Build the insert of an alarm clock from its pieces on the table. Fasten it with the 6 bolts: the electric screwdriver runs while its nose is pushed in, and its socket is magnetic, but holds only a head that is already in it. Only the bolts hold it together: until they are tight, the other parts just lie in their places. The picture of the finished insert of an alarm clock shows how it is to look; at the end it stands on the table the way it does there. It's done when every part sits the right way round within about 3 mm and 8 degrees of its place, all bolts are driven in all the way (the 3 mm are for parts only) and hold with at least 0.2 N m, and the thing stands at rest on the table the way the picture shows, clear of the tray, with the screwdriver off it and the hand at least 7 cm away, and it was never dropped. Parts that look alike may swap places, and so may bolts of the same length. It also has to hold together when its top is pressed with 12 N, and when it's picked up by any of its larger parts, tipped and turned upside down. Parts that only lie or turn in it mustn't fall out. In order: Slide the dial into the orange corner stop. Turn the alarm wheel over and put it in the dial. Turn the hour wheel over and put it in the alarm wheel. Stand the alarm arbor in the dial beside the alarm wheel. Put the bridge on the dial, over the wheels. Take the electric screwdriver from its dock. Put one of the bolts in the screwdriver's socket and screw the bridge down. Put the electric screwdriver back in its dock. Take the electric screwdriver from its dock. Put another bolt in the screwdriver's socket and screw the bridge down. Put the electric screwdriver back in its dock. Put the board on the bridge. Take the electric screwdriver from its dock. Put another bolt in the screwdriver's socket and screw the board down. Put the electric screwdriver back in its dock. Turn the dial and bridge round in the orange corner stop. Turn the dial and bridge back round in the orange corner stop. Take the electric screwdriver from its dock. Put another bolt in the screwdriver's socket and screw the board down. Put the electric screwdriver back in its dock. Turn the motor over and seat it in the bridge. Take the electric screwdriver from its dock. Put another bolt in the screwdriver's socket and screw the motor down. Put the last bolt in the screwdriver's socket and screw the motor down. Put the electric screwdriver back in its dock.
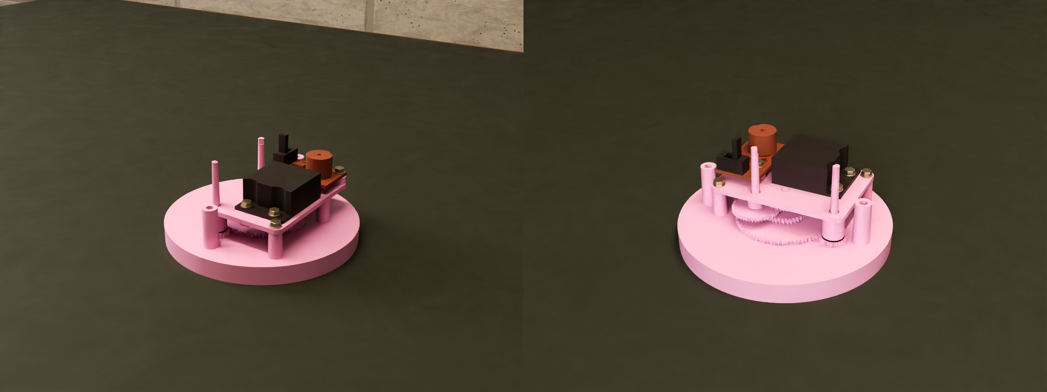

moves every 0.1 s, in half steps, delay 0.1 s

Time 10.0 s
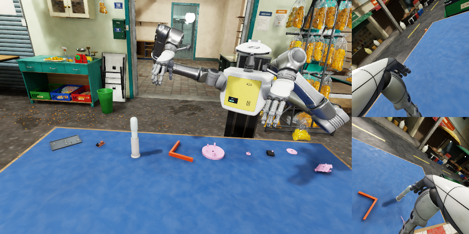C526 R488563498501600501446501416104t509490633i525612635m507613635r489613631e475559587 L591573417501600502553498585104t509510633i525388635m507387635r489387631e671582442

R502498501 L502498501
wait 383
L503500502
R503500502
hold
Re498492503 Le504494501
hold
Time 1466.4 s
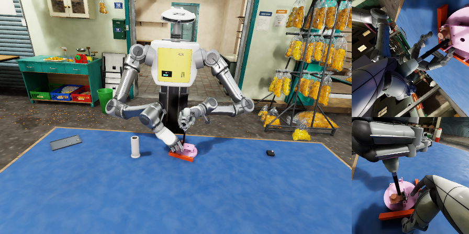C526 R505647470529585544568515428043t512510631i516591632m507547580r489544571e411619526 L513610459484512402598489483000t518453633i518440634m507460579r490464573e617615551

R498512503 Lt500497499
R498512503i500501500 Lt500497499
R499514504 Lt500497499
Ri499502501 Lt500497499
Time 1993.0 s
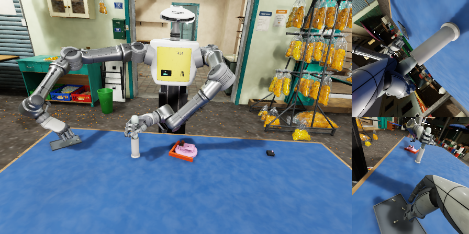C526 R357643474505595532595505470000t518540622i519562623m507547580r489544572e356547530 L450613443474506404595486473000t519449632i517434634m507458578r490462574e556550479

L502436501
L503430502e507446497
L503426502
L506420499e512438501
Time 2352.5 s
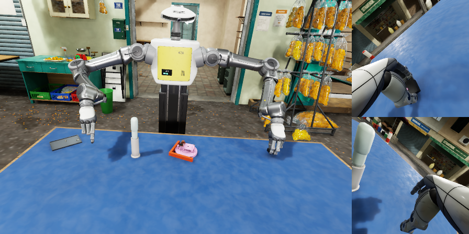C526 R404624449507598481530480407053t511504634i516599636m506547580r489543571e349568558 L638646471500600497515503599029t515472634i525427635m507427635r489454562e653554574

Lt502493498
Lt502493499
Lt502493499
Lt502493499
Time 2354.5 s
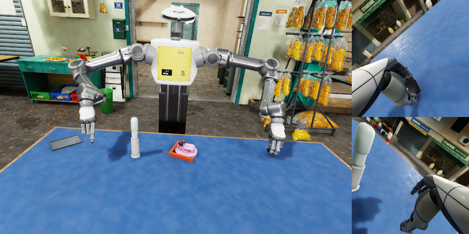C526 R404624449507598481530480407053t511504634i516599636m506547580r489543571e349568558 L638646471500600497515503599029t515472634i525427635m507427635r489454562e653554574

Li499503499
hold
hold
Li500503500
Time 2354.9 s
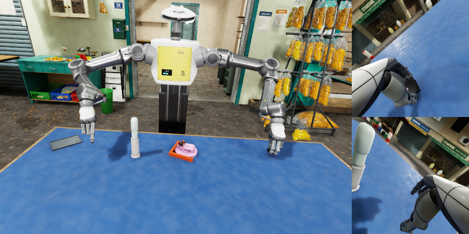C526 R404624449507598481530480407053t511504634i516599636m506547580r489543571e349568558 L638646471500600497515503599029t515472634i525427635m507427635r489454562e653554574

hold
hold
hold
hold
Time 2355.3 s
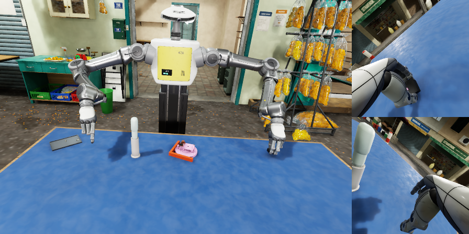C526 R404624449507598481530480407053t511504634i516599636m506547580r489543571e349568558 L638646471500600497515503599029t515472634i526427636m507427635r489454562e653554574

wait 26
Lm499503500
hold
hold
hold
hold
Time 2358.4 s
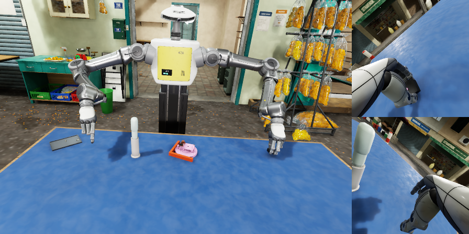C526 R404624449507598481530480407053t511504634i516599636m506547580r489543571e349568558 L638646471500600497515503599029t515472634i526427636m507427636r489454562e653554574

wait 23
Rt500498500i501502500m500500505
Rt499494500i504506500m499505524
Rt498490500i507510500m499523545
Rt498489499i507508500m501557547
Rt499492499i504506499m501555530
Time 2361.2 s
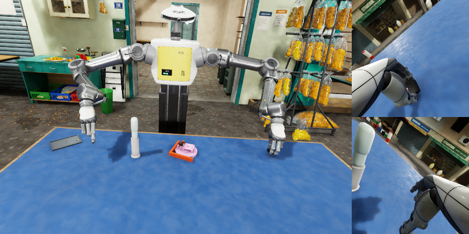C526 R404624449507598481530480407072t510495634i522608636m506559616r489543571e349568558 L638646471500600497515503599029t515472634i526427636m507427636r489454562e653554574

Ri503503499m501542509
Rm501518500
hold
hold
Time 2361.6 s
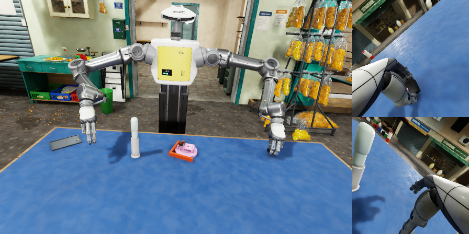C526 R404624449507598481530480407104t509490633i526612635m507612635r489543571e349568558 L638646471500600497515503599029t515472634i526427636m507427636r489454562e653554574

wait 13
R500498500501502498500t501505501i500495501m500496501 L493496500500500503500
R498496496502504497500t501508501i500491501m500493501 L482492497500498507500
R496492488506510495500t502511500i500489500m500490500 L465486490501498513500
R494490477510516490500t502510500i500489500m500489500 L440480485502494521500
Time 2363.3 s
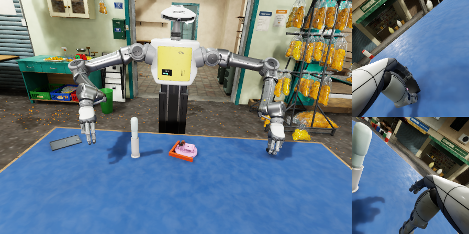C526 R404623449508598483527481406094t510496634i526605636m507608636r489543571e349568558 L635646470496600498514503599029t515472634i526427636m507427636r489454562e653554574

R491490467515522486500t502510500i500490500m500489500 L423476478502492528500
R491490464516526484500t502510500i500490500m500489500 L412476475501492533500
R495490465516526484500t502511500i500489500m500489500 L411478474500492534500e494520477
R501490467519526484500t502511500i500489500m500489500 L411476477502490536500
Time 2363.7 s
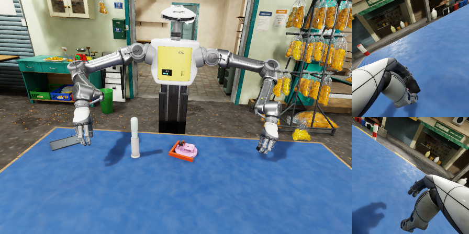C526 R403622442517598491509490401067t512509634i526591636m507594635r489543571e351569551 L617641465475597498508504600029t515472634i526427636m507427636r489454562e652555570

R505488469519524484500t502511500i500494500m500489500 L414476476502490536500
R509490470519524484500t500503500i500495500m500495500 L409478473500492534500t501493498
R512490469519524484500t500502500i500496500m500495500 L407480472500492534500t501493498
R517492468519522484500t500499500i500499500m500499500 L407480472502490536500t501493498
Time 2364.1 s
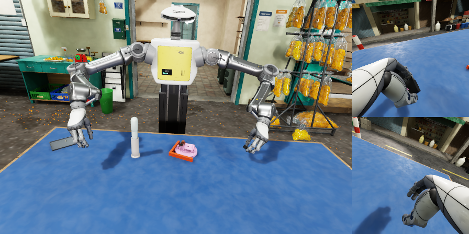C526 R405620435529596502490505401048t513519634i526582636m507583636r489543571e355569542 L597637458451587497500504600029t515472634i526427636m507427636r489454562e651563566

R521492470521522483500t500509499i500496499m500494499r500500499 L406480473502490536500t501494499m501504499
R524494473521522483500t501520496i499491498m499490497r500500497 L403474474500490534500
R530496475521522483500t502527494i499487497m499487496 L402472473500490534500
R533500477524522483500t499495501i500503501m500504501r500500501 L402472476500492534500t501493499i499503499
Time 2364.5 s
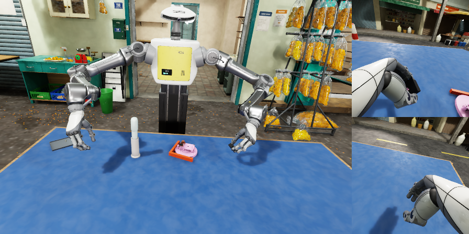C526 R411619428543590511476523406027t516531632i525575634m506574634r489543569e360571532 L576632452430572494492501600029t515473634i526427636m508427636r489454562e645578562

R538502478524520483500 L405474475500492534500
R541500480523518484500 L405478472500490534500
R544498482525518486500r500500501 L402478468502490536500
R549498483526518484500 L403478471502490536500
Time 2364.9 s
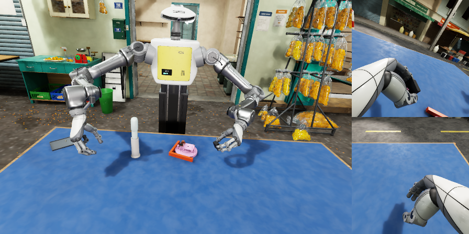C526 R420619424556580520467544416041t514523634i525580636m507580635r489543571e368572522 L554626445415551489486497599029t515473634i525427635m508427636r489454562e634597558

R554500486526516484500t500499500 L403478474500490534500
R558502490528516485500 L408480475501490533500
R565502491528514485500 L405480475501490533500
R567502491528514485500 L402482476500490534500
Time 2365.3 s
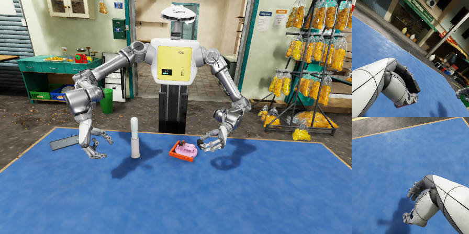C526 R432619421568568527464564432042t514522634i525580636m507580635r489543571e378573512 L533621439405528484481491598029t515473634i525427635m508427636r489454562e614615554

R568504494529514486500 L404484477502490536500
R570502498531512487500 L406482478500490534500
R574502503531510487500 L417482479501490530500
R577502505530510489500e562496460 L437486485501492523500
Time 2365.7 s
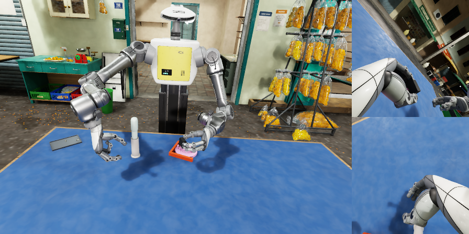C526 R448620420578553534466581452042t514522634i525580636m507580635r489543571e390574503 L512617433403504478477484596029t515472634i525427635m508427636r489454562e588629551

R579504506530508489500 L460490494501494516500
R582504508531506490500 L483492500
R586502509533506491500 L496496502
R587496512533506491500 L502498501
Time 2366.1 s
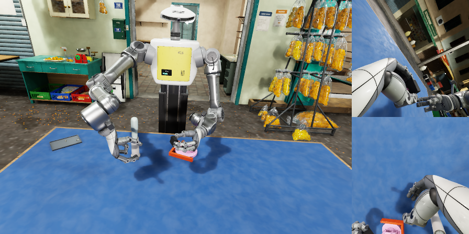C526 R465621421584537540471593475043t514522634i525580636m507580635r489543571e403574495 L504615431403495474476481595029t515472634i525427635m508427636r489454562e573633551

R585488515533504491500
R582474518532502493500
R577464519529502493500
R562466519525502496500
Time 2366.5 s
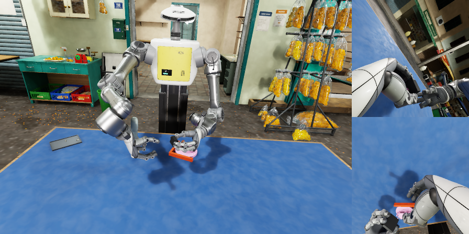C526 R484616424587521545477597500043t514522634i525580636m507580635r489543571e420571489 L504615431403495474476481595029t515472634i525427635m508427636r489454562e573633551

R543472515517500497500
R525482510508498499500
R508492506503500500500
Li500502500
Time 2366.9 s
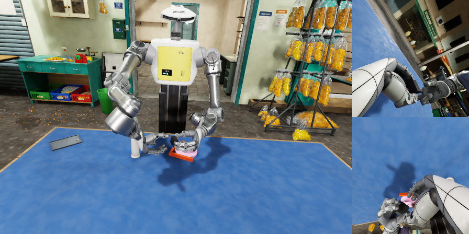C526 R492612426587514546479597511043t514522634i525580636m507580635r489543571e429568486 L504615431403495474476481595029t515472634i525427635m508427636r489454562e573633551

hold
Lm499504498
R501498506
hold
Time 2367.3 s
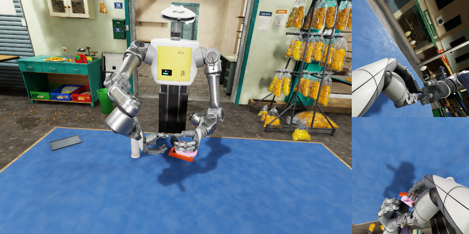C526 R492612426588514546479597511043t514522634i525580636m507580635r489543571e429568486 L504615431403495474476481595029t515472634i525427636m507427635r489454562e573633551

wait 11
Lm500503499
hold
hold
hold
hold
Li499503499
hold
hold
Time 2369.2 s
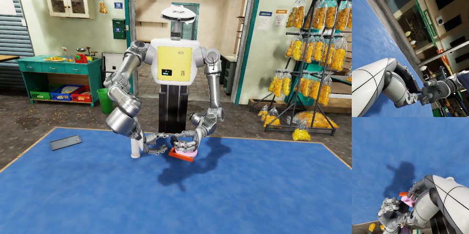C526 R492612426588514546479597511043t514522634i525580636m507580635r489543571e429568486 L504615431403495474476481595029t515472634i525427636m507427635r489454562e573633551

hold
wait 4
Lt501493498
Lt501493498
Lt500493499i500503500
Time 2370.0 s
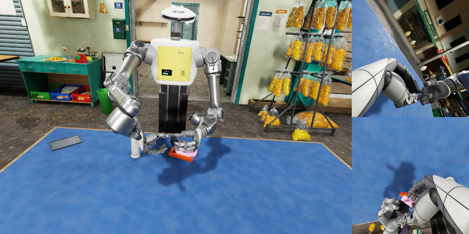C526 R492612426588514546479597511043t514522634i525580636m507580635r489543571e429568486 L504615431403495474476481595029t515472634i525427635m507427635r489454562e573633551

Lt500493499
Lt500493499
Lt500493498
Lt500493498
Lt500493498
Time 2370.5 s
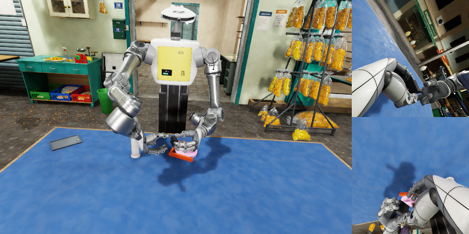C526 R492612426588514546479597511043t514522634i525580636m507580635r489543571e429568486 L504615431403495474476481595029t515472634i525427636m507427635r489454562e573633551

Lt500493499
Lt500493499
Lt500493499
Lt500493498
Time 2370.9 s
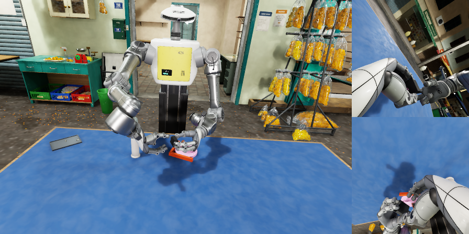C526 R492612426588514546479597511043t514522634i525580636m507580635r489543571e429568486 L504615431403495474476481595029t515472634i525427636m507427635r489454562e573633551

R505498506501500498500 Lt500493498
R519500511 Lt500493498
R524500514501500498500 Lt500493499
Lt500493499
Lt500493499
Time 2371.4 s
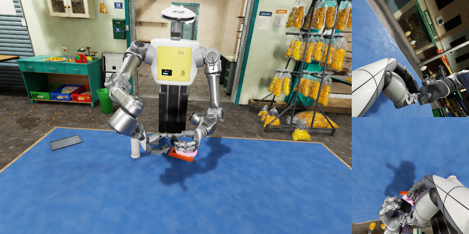C526 R495612427588513546480597512043t514522634i525580636m507580635r489543571e429570487 L504615431403495474476481595029t515472634i525427636m507427635r489454562e573633551

Lt500493499
R499498504 Lt500493498
Lt500493498
Lt500493498
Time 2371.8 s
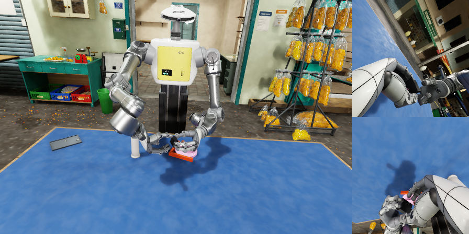C526 R496612427588513546480597512043t514522634i525580636m507580635r489543571e429570487 L504615431403495474476481595029t515472634i525427636m507427635r489454562e573633551

Lt500493499
Lt500493499
Lt500493499
Lt500493499
